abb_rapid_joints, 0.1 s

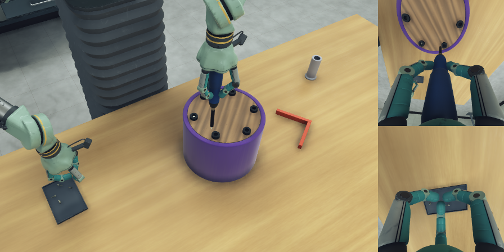R joints 66 56 -98 88 -113 65 -128, 467 -342 79, 1 17 -99, 79 -60 -10, 9, tips 0 -13 133, 11 6 133, -11 6 132. L joints 95 10 -89 60 -123 111 59, 615 44 361, 2 -4 -100, 71 70 -1, 22, tips 0 20 146, 19 -12 147, -12 -7 144. Torso joints 485. Base. Camera 1130 -341 973, -56 34 -76, 51 86 0
T_ROB_R: MoveAbsJ [65.8,55.8,-98.0,88.0,-112.8,65.2,-128.2], vmax, fine, tool0;
T_ROB_R: g_MoveTo 8.7;
T_ROB_R: Set_thumb [0.0,-12.5,132.7];
T_ROB_R: Set_index [10.6,6.0,132.5];
T_ROB_R: Set_middle [-10.9,6.1,132.2];
T_ROB_L: MoveAbsJ [94.7,9.8,-89.1,60.1,-122.7,111.4,58.8], vmax, fine, tool0;
T_ROB_L: g_MoveTo 21.6;
T_ROB_L: Set_thumb [0.0,19.9,145.5];
T_ROB_L: Set_index [19.4,-12.3,146.7];
T_ROB_L: Set_middle [-11.8,-6.5,144.2];
Set_torso [485.3];
Set_base [0.0,0.0,0.0];

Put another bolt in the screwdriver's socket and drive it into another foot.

T_ROB_R: MoveAbsJ [67.6,55.5,-103.5,86.9,-123.2,69.3,-123.7], vmax, fine, tool0;
T_ROB_R: g_MoveTo 11.1;
T_ROB_R: Set_thumb [0.0,-13.7,132.6];
T_ROB_R: Set_index [11.8,6.5,132.5];
T_ROB_R: Set_middle [-11.1,6.0,132.1];
T_ROB_L: MoveAbsJ [94.5,9.8,-89.1,60.5,-122.9,111.2,59.3], vmax, fine, tool0;
T_ROB_L: g_MoveTo 7.0;
T_ROB_L: Set_thumb [1.0,-2.0,132.7];
T_ROB_L: Set_index [-9.6,8.8,123.7];
T_ROB_L: Set_middle [11.1,3.6,128.2];
